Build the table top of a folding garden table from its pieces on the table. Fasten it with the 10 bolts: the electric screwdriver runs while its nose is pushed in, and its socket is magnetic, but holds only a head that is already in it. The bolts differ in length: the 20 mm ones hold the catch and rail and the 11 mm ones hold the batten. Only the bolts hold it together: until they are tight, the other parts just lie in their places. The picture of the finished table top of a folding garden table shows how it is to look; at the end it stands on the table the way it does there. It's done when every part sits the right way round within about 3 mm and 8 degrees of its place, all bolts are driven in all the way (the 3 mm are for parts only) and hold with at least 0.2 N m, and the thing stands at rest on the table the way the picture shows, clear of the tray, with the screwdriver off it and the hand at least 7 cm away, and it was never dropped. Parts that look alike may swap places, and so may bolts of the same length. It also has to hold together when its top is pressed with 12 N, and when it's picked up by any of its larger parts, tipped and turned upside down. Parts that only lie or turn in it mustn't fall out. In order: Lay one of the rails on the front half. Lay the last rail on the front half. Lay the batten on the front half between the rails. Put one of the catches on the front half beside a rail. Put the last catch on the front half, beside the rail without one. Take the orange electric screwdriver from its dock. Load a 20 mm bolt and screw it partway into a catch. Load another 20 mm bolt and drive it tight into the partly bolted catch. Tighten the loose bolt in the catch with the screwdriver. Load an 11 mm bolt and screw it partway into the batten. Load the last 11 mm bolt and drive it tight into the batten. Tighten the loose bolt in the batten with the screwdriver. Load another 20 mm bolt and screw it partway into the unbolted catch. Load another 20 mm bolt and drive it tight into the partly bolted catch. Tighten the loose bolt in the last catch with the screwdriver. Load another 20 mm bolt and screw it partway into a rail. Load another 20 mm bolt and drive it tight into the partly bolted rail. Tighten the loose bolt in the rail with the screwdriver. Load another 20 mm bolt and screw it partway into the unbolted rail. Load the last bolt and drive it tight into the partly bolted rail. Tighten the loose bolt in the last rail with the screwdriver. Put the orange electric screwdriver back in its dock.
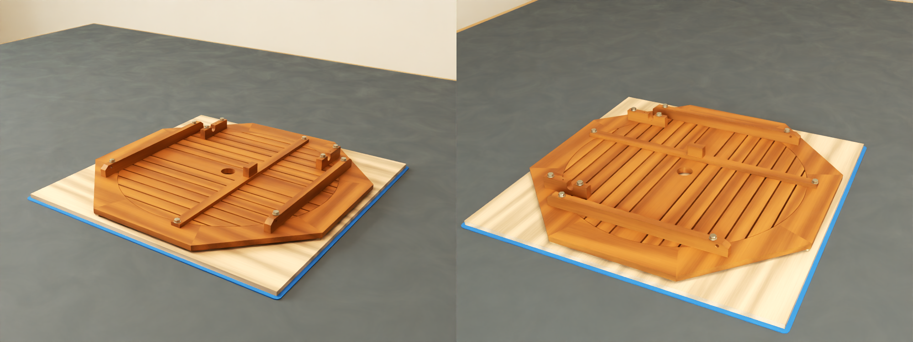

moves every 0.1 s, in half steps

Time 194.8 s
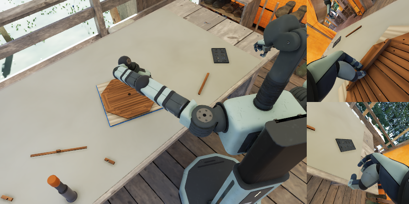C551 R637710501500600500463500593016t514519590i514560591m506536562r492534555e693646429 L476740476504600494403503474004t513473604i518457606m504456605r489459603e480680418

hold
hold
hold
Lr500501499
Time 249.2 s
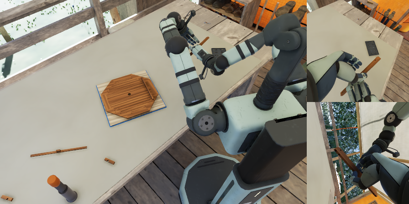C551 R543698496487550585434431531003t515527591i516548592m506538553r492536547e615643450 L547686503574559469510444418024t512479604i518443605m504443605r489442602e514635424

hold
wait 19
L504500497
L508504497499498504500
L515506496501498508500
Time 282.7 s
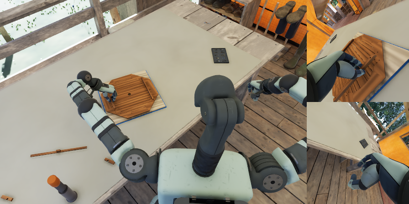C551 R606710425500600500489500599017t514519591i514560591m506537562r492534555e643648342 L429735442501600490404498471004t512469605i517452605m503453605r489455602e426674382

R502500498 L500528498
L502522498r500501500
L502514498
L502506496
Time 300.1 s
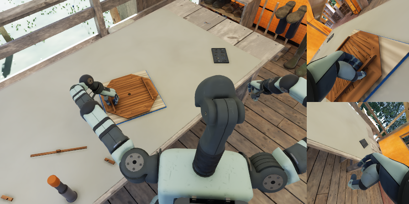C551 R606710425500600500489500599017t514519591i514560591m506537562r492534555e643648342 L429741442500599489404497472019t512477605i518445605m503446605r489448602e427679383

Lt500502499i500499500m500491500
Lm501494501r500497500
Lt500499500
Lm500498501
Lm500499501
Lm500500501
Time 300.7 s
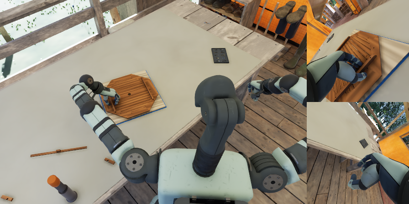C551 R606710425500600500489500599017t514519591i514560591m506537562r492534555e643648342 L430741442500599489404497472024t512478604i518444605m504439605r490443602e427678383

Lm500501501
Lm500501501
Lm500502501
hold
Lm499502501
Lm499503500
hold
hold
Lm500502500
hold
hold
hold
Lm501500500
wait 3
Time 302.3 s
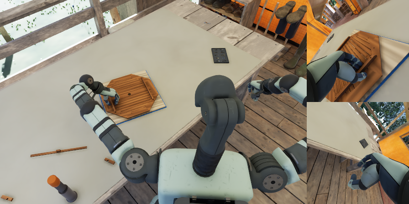C551 R606710425500600500489500599017t514519591i514560591m506537562r492534555e643648342 L430741442500599489404497472022t512478604i518444605m504443605r490443602e427678383

hold
Lm500499500
hold
Lm500499501
Lm500499501
hold
Lm499498501
hold
hold
hold
Lm500498501
hold
hold
Lm500497501
hold
hold
hold
hold
hold
hold
Lm500497501
hold
hold
hold
hold
hold
hold
hold
hold
Lm500496502
hold
hold
hold
hold
hold
hold
hold
hold
hold
Lm500496501
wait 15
Lm499496502
hold
hold
hold
L502500498
L502492498
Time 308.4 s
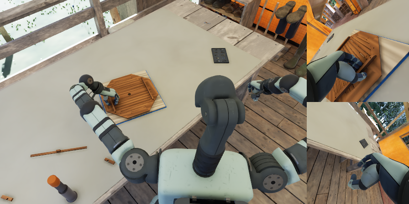C551 R606710425500600500489500599017t514519591i514560591m506537562r492534555e643648342 L429741442500599489404497472022t512478604i518444605m503443606r490443602e427678383

L501480496m500496501
L497462492500498500500m501500500
L492452483500492500500m501504499
L482464471502486502500
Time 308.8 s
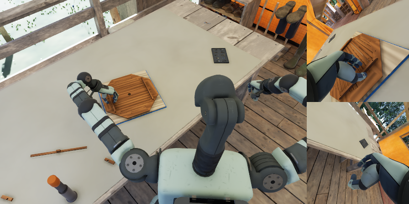C551 R606710425500600500489500599017t514519591i514560591m506537562r492534555e643648342 L428735441500599489405497470023t512478604i518444605m503440606r490443602e426673382

L475480460502480502500m500503499e501444492
L466490451502474500500e509426489
L453494445502468500500e510422483
L445496441502464502500e503428474
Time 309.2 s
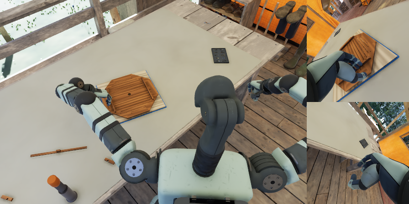C551 R606710425500600500489500599017t514519591i514560591m506537562r492534555e643648342 L421732432502600491412497452022t512478604i518444605m503443606r490443602e427659379

L446498437501464504500e498436466
L448502437501464504500
L450502437502464502500
L451502439502464502500
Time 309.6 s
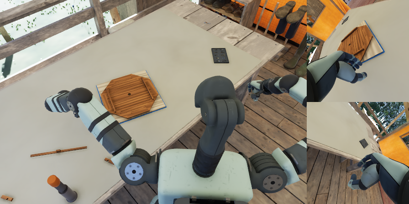C551 R606710425500600500489500599017t514519591i514560591m506537562r492534555e643648342 L410732421502600493426496433022t512478604i518444605m503443606r490443602e427647372

L451500439502464502500
L451500439502464502500
L452500437502466502500
L450500437502466502500
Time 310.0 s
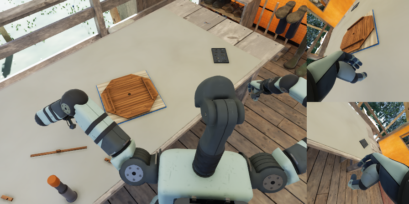C551 R606710425500600500489500599017t514519591i514560591m506537562r492534555e643648342 L398733406502600495450497414022t512478604i518444605m503443606r490443602e425643366

L449500439502464502500
L449500439502464502500
L449500439502464502500
L449500439502464502500
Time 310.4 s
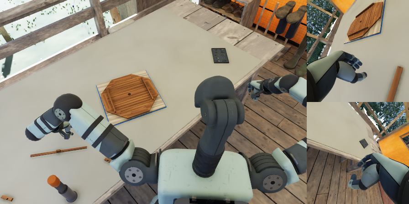C551 R606710425500600500489500599017t514519591i514560591m506537562r492534555e643648342 L388733395502600497472498404022t512478604i518444605m503443606r490443602e421641360

L451498439502466502500
L453498440502466502500
L455498440502466502500
L459504446502468502500
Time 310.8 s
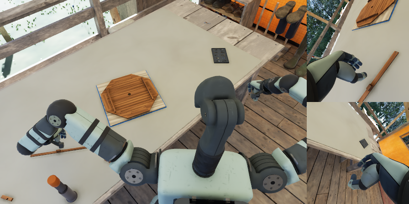C551 R606710425500600500489500599017t514519591i514560591m506537562r492534555e643648342 L376733381501600499501499400022t512478604i518444605m503443606r490443602e418640353

L465512457502474502500
L476522471502482502500
L488528484
L497530494500498500500
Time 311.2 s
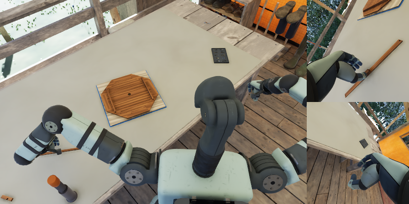C551 R606710425500600500489500599017t514519591i514560591m506537562r492534555e643648342 L371737374501600500515500401022t512478604i518444605m503443606r490443602e415643350

L500526498
L500518498
hold
hold
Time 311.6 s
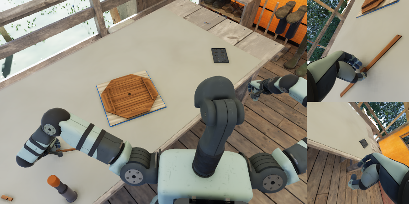C551 R606710425500600500489500599017t514519591i514560591m506537562r492534555e643648342 L370742374501600500515500401022t512478604i518444605m503443606r490443602e413646350

hold
L502498498
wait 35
L502502498
L502508500500500502500
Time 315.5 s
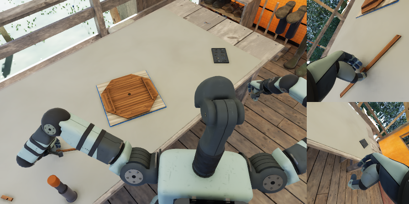C551 R606710425500600500489500599017t514519591i514560591m506537562r492534555e643648342 L371742374501600500515500401022t512478604i518444605m503443606r490443602e413646350

L500512500
L500512500
L502508498
hold
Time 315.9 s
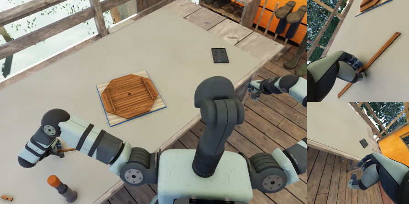C551 R606710425500600500489500599017t514519591i514560591m506537562r492534555e643648342 L371745374500600500515500401022t512478604i518444605m503443606r490443602e412647350

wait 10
L500498500
hold
L500498498
Lm500501500
Lt500497500i499504500m500505500r500504500
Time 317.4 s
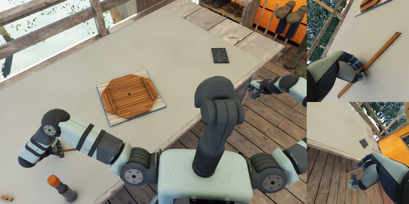C551 R606710425500600500489500599017t514519591i514560591m506537562r492534555e643648342 L370745374500600500515500401022t512478604i518444605m503443606r490443602e412647350

Lt500496500m500506500
Lt500496500i500505500m500506500r500505500
Lt500496500i500505500m500506500r500505500
Lt500496500i500505500m500506500r500505500
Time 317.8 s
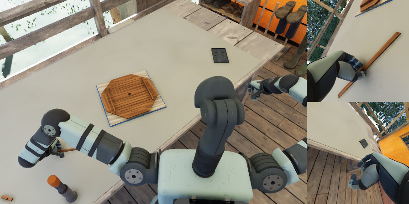C551 R606710425500600500489500599017t514519591i514560591m506537562r492534555e643648342 L370745374500600500515500401011t513474604i518449605m503451606r490448602e412647350

Lt500496500i500505500m500506499r500505500
Lt500496500i500505500m500506499r500505500
Lt500501500i500505500m500501499r500505500
Lt500498499i500502499m500501499r500506500
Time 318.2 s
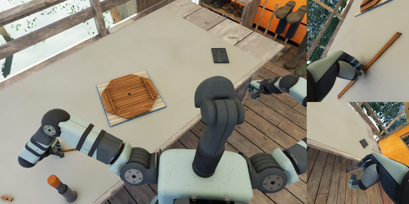C551 R606710425500600500489500599017t514519591i514560591m506537562r492534555e643648342 L370744374500600500515500401005t512472605i518454606m503454606r490454602e412647350

Lt501493498i500502499m500502499r500506500
Li500501499
hold
Lt500495499
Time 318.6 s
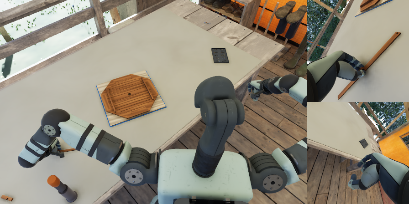C551 R606710425500600500489500599017t514519591i514560591m506537562r492534555e643648342 L370745374500600500515500401005t513471604i518454606m503454606r490460602e412647350

Li500503499m500503499
L500496498
L502490498
L502482498
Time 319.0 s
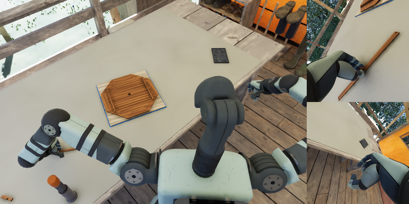C551 R606710425500600500489500599017t514519591i514560591m506537562r492534555e643648342 L370744374500600500515500401005t513471605i518454605m503454606r490460602e413647350

L502474496
L500476498
L498482498
L498488500
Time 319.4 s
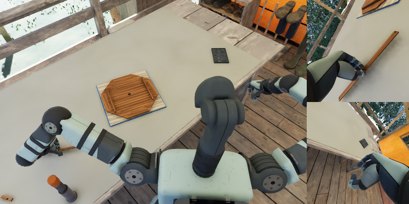C551 R606710425500600500489500599017t514519591i514560591m506537562r492534555e643648342 L370740374500600500515500401005t513471605i518454605m503455606r490460602e414644350

hold
hold
L502498498
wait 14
Li499503499
hold
